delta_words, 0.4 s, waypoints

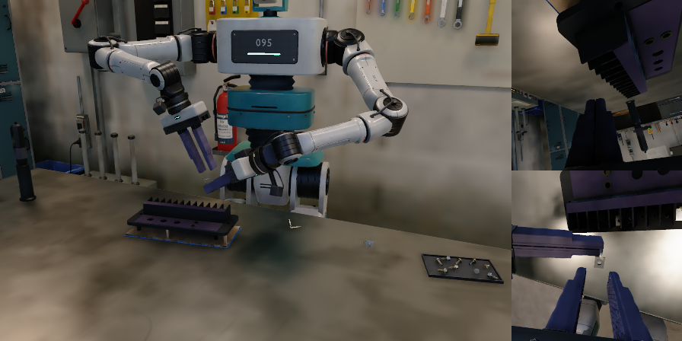R -133 340 1144, 38 92 -3, -81 35 47, 28. L -122 389 1108, -75 52 41, -53 -10 -84, 0. Base. Camera 495, 0 29 96, 100 0 0

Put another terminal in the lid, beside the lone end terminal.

R right 2 down 5 tipaway 0 close 9 L right 0 open 1 B500500500
